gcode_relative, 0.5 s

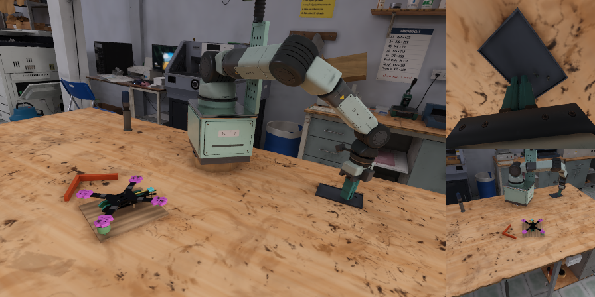R -353 364 787, 4 -8 -100, -97 -25 -2, 6. Camera 286 953 1220, -29 -88 -37, -96 29 7

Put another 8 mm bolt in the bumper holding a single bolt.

G91 G1 X96.6 Y6.2 Z10.1 A-2.1 B-9.0 C7.8 S0.0
